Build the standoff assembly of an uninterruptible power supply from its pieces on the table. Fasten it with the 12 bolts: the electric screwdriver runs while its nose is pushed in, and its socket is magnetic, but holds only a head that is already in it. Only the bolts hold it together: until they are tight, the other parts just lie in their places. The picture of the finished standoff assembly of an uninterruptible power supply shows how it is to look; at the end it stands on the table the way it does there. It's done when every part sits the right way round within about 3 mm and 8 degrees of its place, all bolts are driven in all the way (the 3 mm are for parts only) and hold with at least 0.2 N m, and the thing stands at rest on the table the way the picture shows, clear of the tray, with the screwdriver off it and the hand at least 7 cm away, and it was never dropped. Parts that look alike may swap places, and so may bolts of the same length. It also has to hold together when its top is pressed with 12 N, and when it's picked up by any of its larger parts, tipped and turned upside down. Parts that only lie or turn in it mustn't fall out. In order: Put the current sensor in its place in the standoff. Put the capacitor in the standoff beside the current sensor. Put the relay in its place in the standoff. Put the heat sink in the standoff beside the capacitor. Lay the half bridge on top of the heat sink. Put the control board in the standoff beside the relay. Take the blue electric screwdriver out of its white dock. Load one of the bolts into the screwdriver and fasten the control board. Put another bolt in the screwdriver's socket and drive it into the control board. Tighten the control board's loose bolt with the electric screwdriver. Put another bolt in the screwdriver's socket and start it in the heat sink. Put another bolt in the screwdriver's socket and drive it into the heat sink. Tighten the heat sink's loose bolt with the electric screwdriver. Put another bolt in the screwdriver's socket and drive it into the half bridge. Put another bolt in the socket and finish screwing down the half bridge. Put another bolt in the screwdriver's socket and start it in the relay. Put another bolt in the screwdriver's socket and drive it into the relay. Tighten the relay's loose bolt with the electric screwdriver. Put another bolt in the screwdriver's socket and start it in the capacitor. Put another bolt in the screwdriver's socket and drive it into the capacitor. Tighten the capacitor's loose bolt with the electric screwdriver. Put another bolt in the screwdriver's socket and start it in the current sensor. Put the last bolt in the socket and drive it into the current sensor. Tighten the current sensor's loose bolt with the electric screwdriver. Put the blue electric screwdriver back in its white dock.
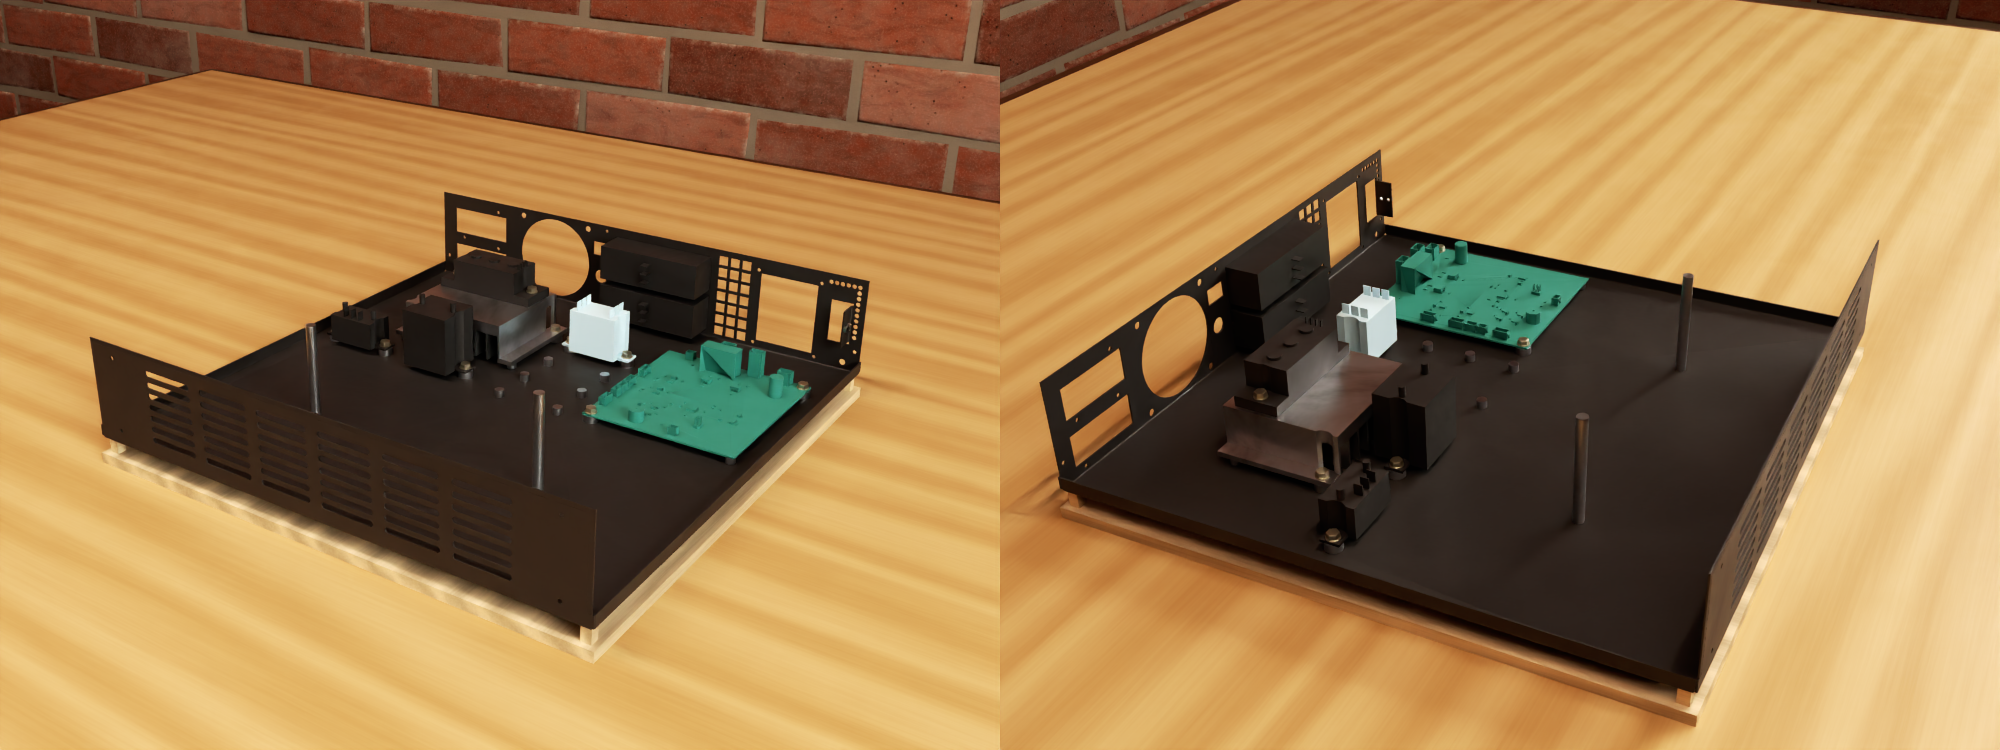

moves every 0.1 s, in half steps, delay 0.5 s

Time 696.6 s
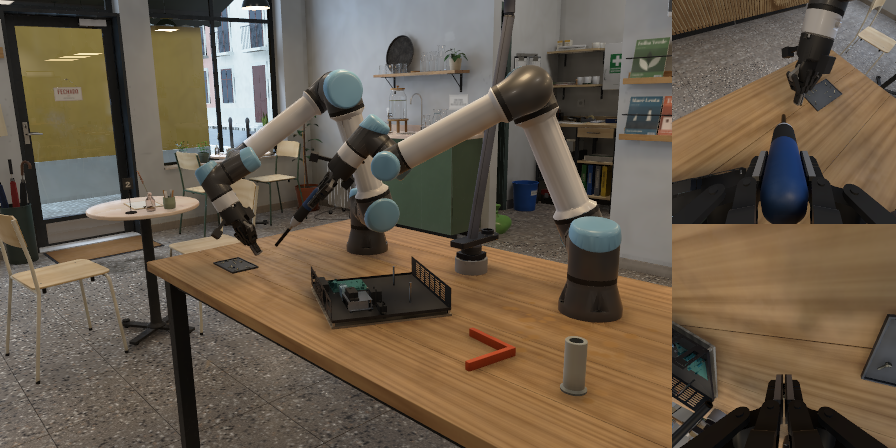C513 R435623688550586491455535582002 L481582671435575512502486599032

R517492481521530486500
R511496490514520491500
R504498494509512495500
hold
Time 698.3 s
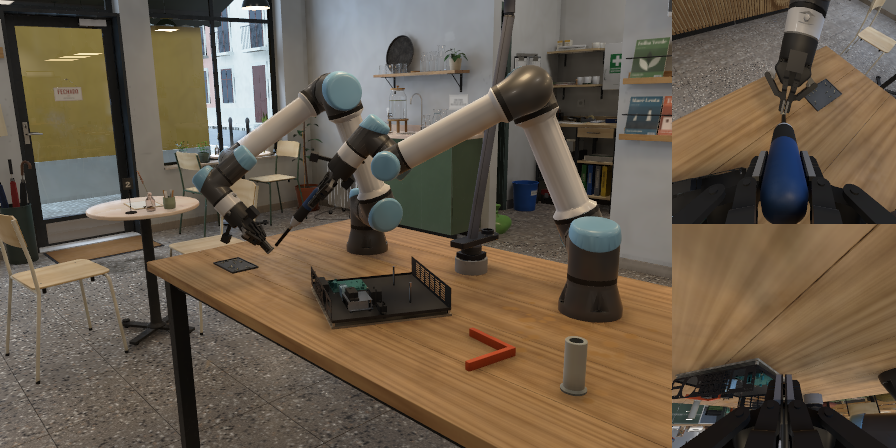C513 R445618677564575488519500598002 L481582671435575512502486599032

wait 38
L498500501
L492502501
L489504500
L491506499
hold
L499500498
L499500498
L502502499
L501502502
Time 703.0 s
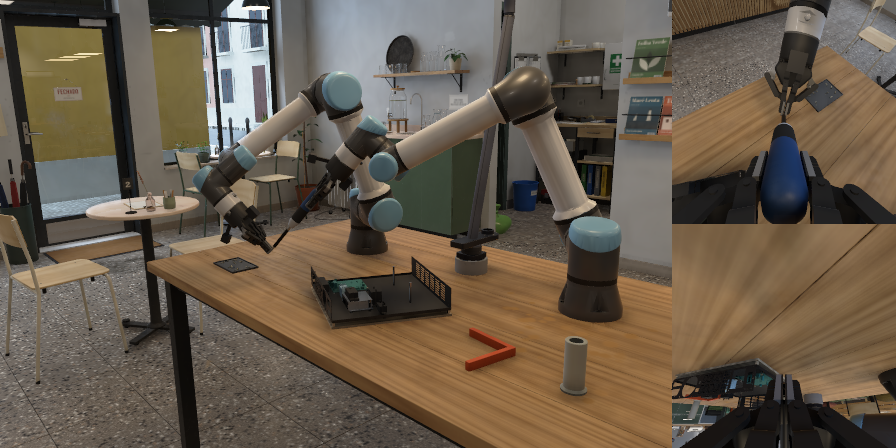C513 R445618677564576488519500598002 L479583671435575512502486599032

L499500504
R502498499499500498500 L497498503
L496498499501500502500
hold
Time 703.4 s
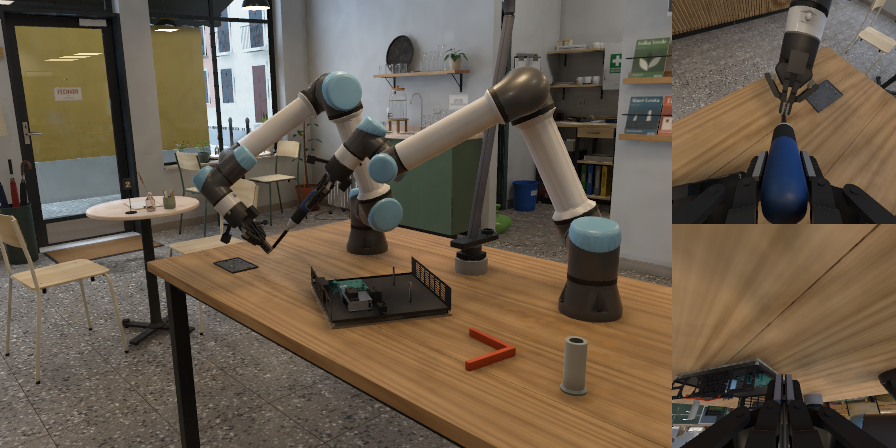C513 R445618677564576488519500598002 L479583671435575512502486599032

L499500496
L499502498
hold
hold
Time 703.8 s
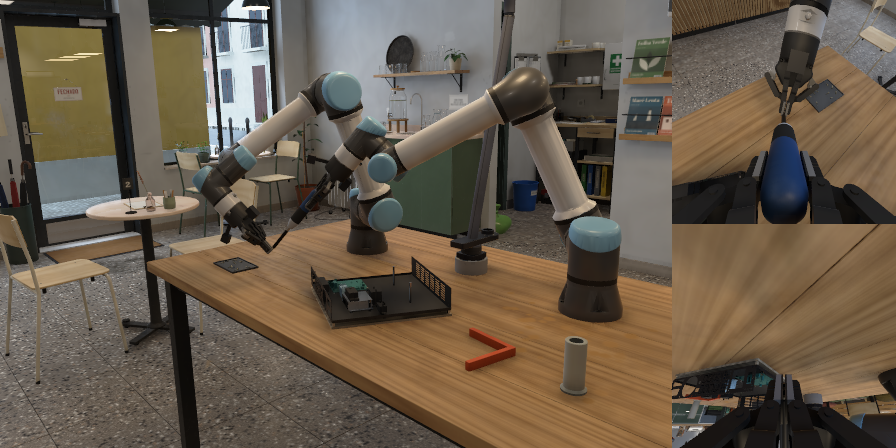C513 R445618677564575487519500598002 L479583671435575512502486599032

hold
hold
hold
hold
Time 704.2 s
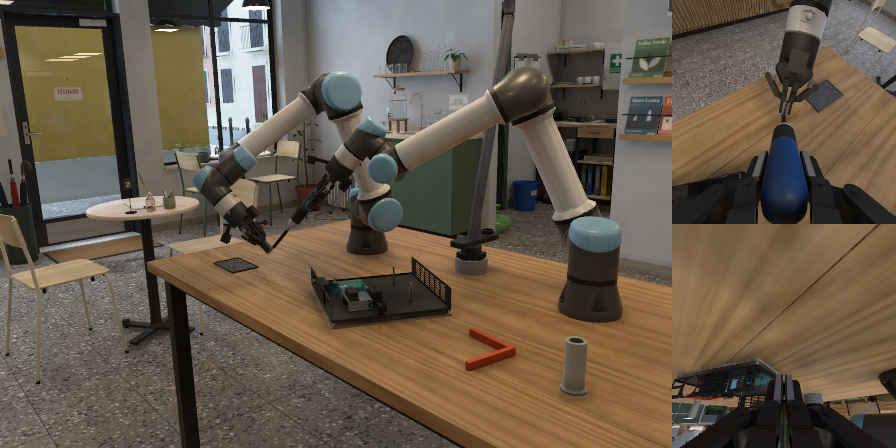C513 R445618677564575487519500598002 L479583671435575512502486599032

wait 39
L496502501
L494506500
L492508501
L494508500
L494506500
hold
L496506499
L496506499
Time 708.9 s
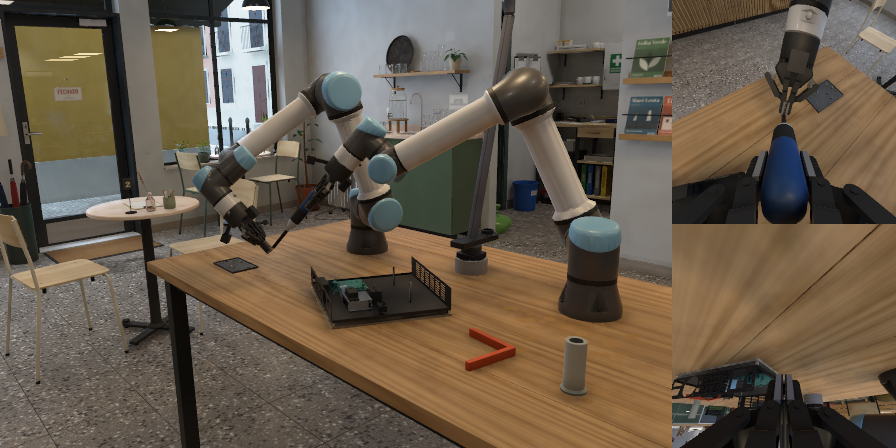C513 R444618677564576487519500598002 L478584671435575512502486599032

L498504501
L500500500
L500500500
hold
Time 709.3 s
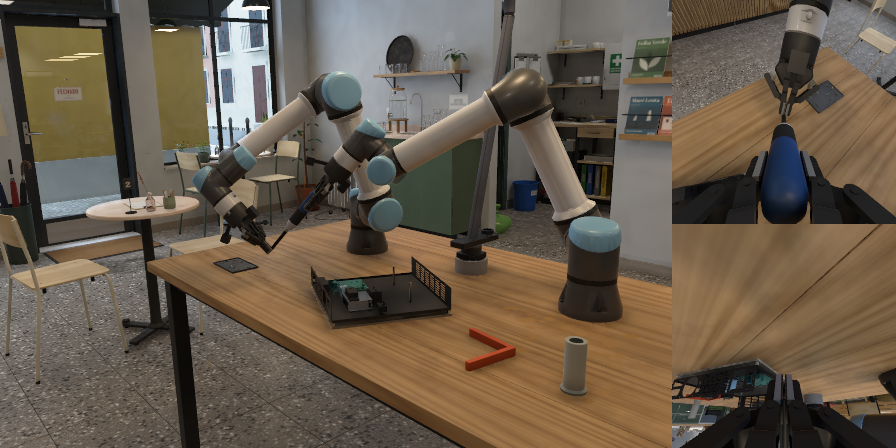C513 R445619677564575487519500598001 L478584671434574512502486599032

hold
hold
hold
hold
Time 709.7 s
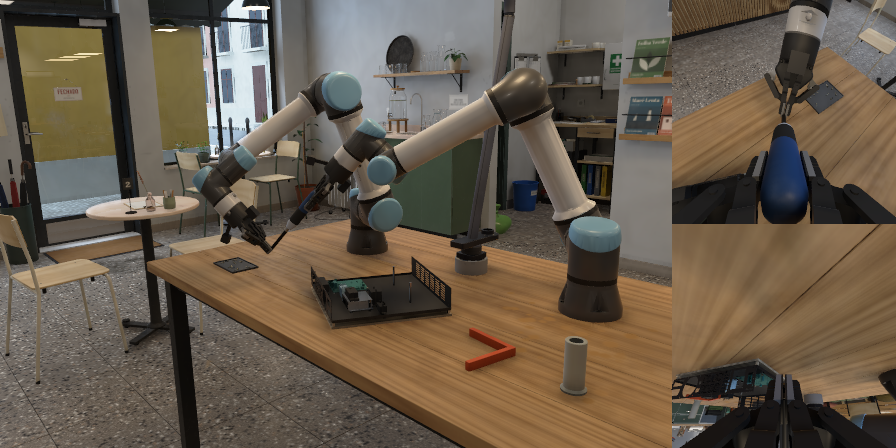C513 R445619677564575487519500598002 L478584671434574512502486599032

hold
hold
hold
hold
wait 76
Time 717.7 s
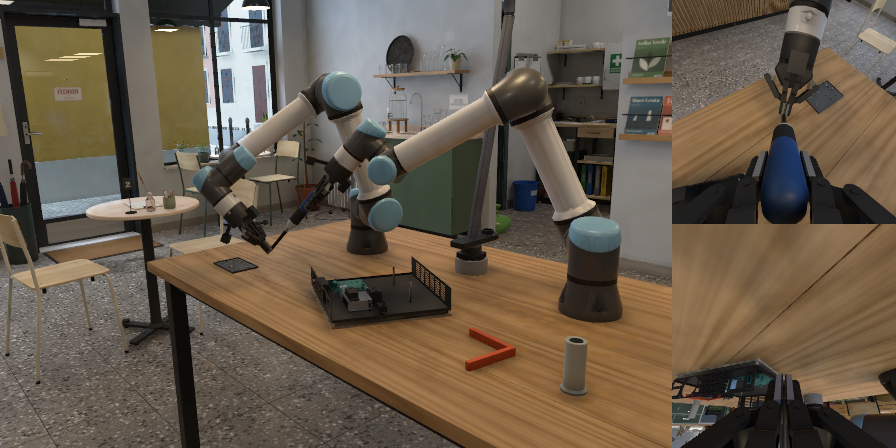C513 R445619677564575487519500598001 L478584671434574512502486599032

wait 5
L499502498
L500500500
R502500499500500500514 L500500500
R502500499500500500506
hold
hold
R498498501 L502496499
R496496501 L504492499
R491492505498498501500 L508486497
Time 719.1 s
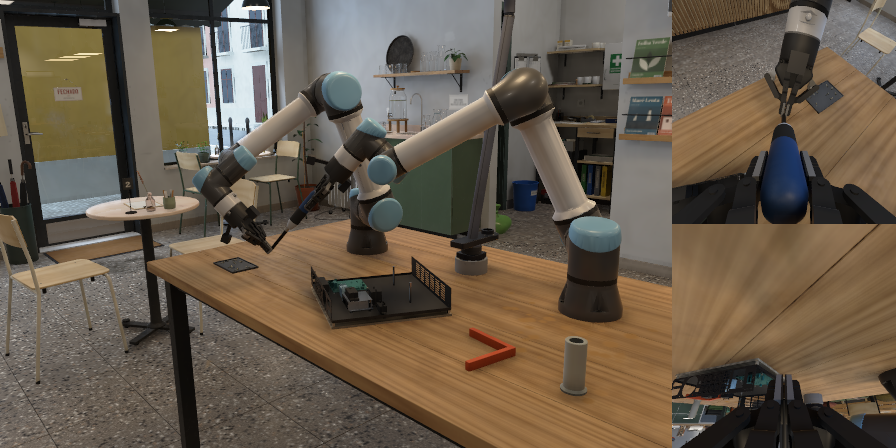C513 R445619677564575487519500598007 L478584671434574512502486599032

R486490509495494504500 L514482493499500498500
R481490513490486508500 L521474482499500496500
R475494519483476512500 L527464469498500494500
R472500529478466516500 L534464452498500488500
